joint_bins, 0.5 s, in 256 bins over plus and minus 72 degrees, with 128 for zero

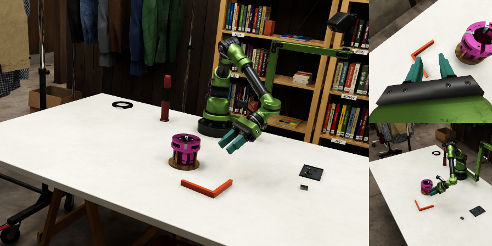R joints -21 41 34 94 -106 90 -82, 465 222 133, 63 -47 -62, -59 -81 1, 41. Camera 1676 620 633, -86 -40 -32, -45 89 9

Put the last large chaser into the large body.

131 141 150 105 156 112 87 112
